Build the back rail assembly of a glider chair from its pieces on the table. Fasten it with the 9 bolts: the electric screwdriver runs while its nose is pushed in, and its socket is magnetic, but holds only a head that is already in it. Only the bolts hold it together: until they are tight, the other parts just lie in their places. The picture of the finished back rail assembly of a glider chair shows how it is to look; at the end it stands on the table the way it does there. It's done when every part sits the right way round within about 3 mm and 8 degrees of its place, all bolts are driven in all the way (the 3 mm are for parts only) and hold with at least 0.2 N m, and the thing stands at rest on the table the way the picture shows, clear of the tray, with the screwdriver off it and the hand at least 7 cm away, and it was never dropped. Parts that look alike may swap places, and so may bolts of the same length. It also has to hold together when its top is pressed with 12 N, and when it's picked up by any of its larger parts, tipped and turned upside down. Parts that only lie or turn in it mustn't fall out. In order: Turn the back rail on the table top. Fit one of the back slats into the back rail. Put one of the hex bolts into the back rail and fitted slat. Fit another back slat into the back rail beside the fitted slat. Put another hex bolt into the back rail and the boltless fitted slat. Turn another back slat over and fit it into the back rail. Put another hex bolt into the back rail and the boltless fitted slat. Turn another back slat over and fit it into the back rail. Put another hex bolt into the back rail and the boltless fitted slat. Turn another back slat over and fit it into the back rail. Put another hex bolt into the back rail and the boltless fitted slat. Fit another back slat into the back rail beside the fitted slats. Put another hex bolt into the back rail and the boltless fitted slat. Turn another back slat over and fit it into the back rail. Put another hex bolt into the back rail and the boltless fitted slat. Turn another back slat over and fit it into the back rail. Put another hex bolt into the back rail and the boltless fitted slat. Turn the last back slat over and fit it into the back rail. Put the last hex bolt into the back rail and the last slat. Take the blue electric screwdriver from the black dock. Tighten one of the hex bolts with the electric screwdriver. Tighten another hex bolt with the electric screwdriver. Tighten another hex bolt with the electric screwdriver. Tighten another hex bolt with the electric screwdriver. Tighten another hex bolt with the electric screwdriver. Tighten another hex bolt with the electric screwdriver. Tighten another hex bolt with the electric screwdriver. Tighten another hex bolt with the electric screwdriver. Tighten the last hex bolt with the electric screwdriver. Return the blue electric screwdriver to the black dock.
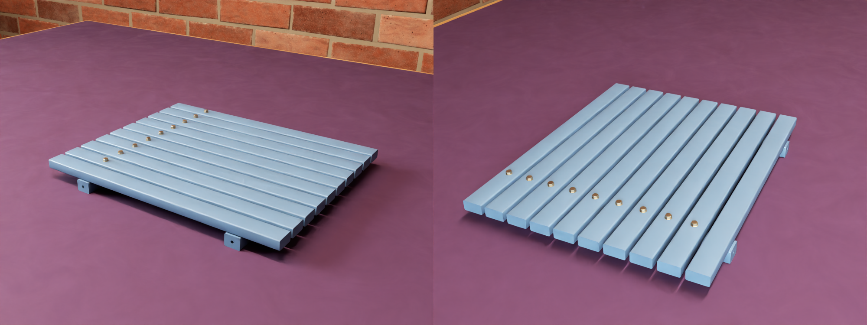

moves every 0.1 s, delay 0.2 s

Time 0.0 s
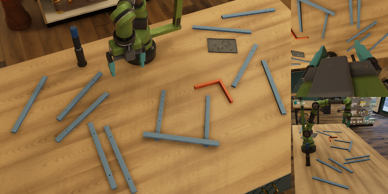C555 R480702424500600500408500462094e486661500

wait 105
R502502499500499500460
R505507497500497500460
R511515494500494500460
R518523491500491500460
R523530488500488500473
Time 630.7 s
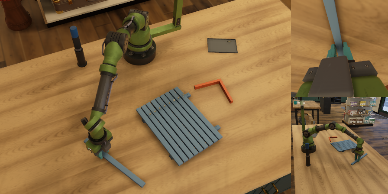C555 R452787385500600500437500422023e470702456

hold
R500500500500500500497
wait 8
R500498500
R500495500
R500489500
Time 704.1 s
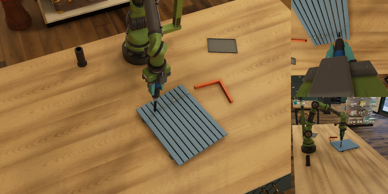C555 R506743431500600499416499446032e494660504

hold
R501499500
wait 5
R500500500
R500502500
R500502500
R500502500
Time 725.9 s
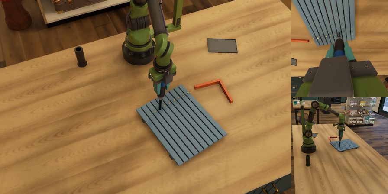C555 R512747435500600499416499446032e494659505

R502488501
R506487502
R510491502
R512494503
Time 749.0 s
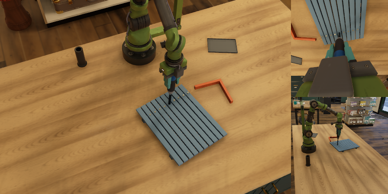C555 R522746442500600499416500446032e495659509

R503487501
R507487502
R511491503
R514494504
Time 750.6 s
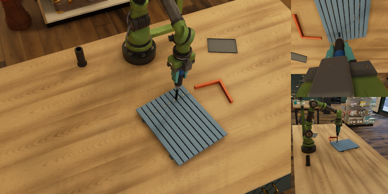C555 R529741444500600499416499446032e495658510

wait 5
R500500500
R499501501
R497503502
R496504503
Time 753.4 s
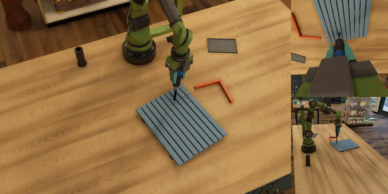C555 R528744445500600499416499446032e495658511

R500502500
R500502500
hold
R500503500
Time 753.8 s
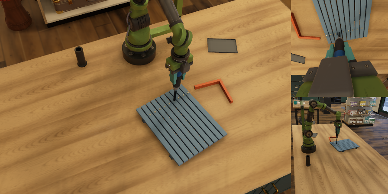C555 R528745445500600499416499446032e495658511

hold
R500503500
R499503500
R499504500
hold
R500503500
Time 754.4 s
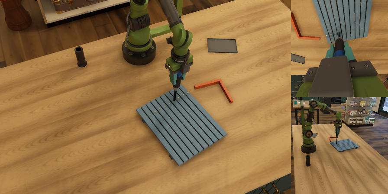C555 R528745445500600499416500446032e495658510

hold
R500503500
hold
R500503500
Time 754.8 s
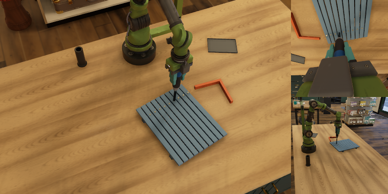C555 R528745445500600499416499446032e495658510

hold
R500504500
hold
hold
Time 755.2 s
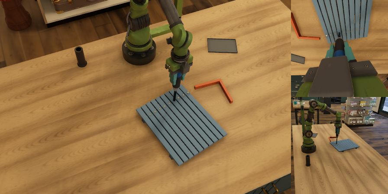C555 R528746445500600499416499446032e495658510

hold
hold
hold
R500503500
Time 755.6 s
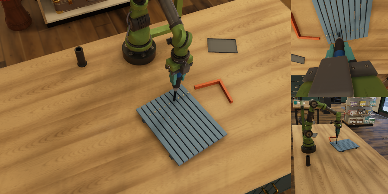C555 R528746445500600499416499446032e495658510

hold
R500504500
hold
R500503500
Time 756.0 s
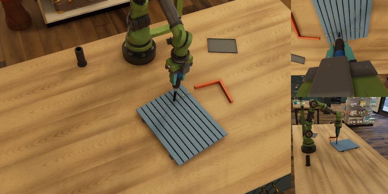C555 R528746445500600499416499446032e496658510

hold
R500503500
hold
R500504500
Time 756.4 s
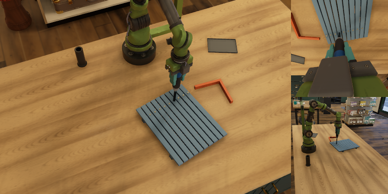C555 R528746445500600499416499446032e496658510

hold
hold
hold
hold
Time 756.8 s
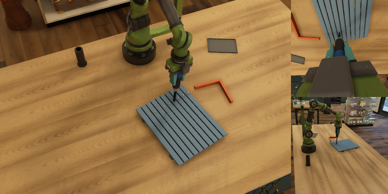C555 R528746445500600499416499446032e496658510

hold
R500504500
hold
R500503500
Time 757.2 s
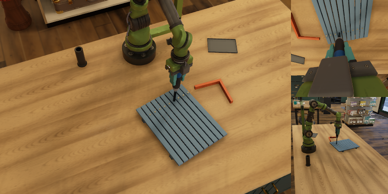C555 R528746445500600499416499446032e496658510

hold
hold
R500504500
hold
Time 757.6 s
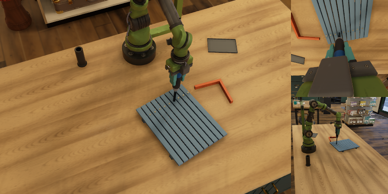C555 R528746445500600499416499446032e496658510

hold
hold
hold
hold
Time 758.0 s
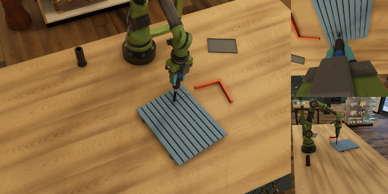C555 R528747445500600499416499446032e496659510

hold
hold
hold
hold
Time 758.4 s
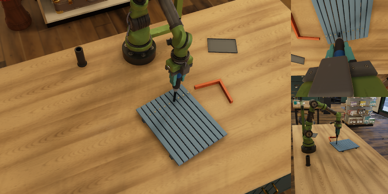C555 R528747445500600499416499446032e496659510

R500504500
hold
R500503500
hold
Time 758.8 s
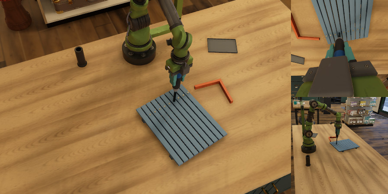C555 R528747445500600499416499446032e496659509

hold
hold
hold
hold
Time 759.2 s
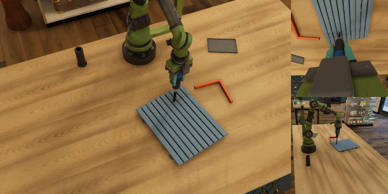C555 R528747445500600499416499445032e496659510

hold
hold
R500504500
hold
R500503500
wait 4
R500502500
R500500500
R500496500
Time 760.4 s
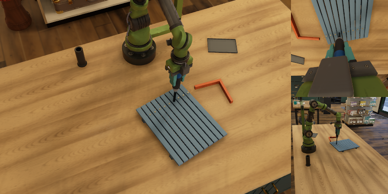C555 R528747445500600499416499446032e496659509

R500492500
R502488501
R506487502
R509491503
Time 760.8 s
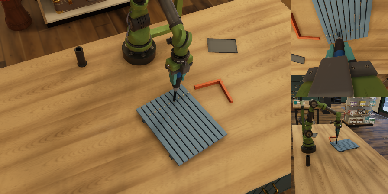C555 R528744445500600499416499446032e495658511

R512494504
R512495503
R509497502
R505498502
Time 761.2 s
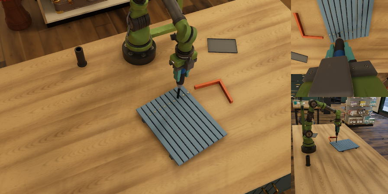C555 R533741447500600499416499446032e496658511

hold
hold
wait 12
R499501501
R498503502
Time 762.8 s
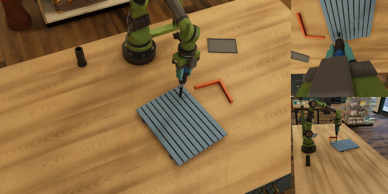C555 R534741447500600499416499446032e496658511

R497504503
R497504503
R498502502
hold
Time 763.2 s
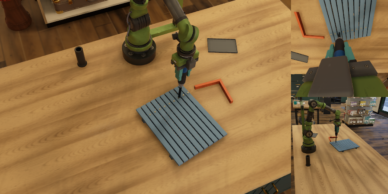C555 R533743448500600499416499446032e495658512

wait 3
R501500500
R500501500
R500502500
R500502500
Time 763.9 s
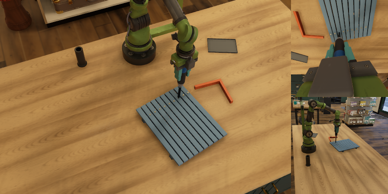C555 R533743449500600499416499446032e495658512

R500502500
R501501501
R501502501
R501503501
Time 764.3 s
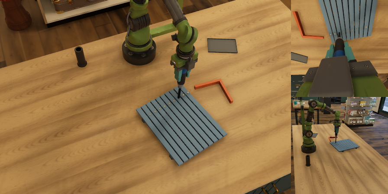C555 R533744449500600499416499446032e496658512

hold
R501503501
hold
R500504501
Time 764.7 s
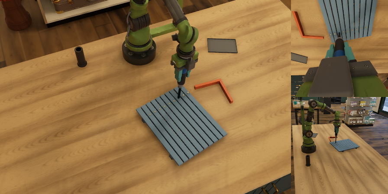C555 R533744449499600499416499446032e496658511

hold
hold
hold
R500503500
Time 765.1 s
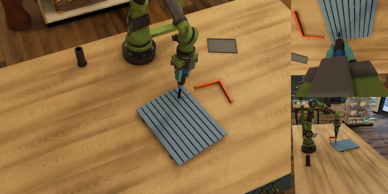C555 R533745449500600499416499446032e496658511

R500504500
hold
hold
hold
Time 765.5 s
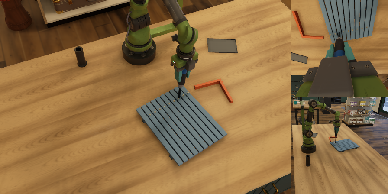C555 R533745449500600499416499446032e496658511

hold
R500504500
hold
hold
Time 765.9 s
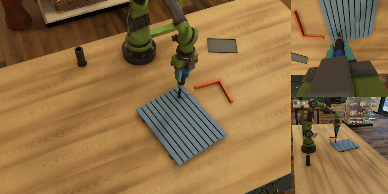C555 R533745449500600499416499446032e496658511

hold
hold
hold
R500504500
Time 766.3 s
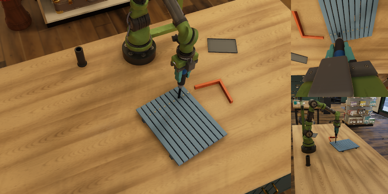C555 R533746449500600499416499446032e496658511

hold
hold
hold
R500504500
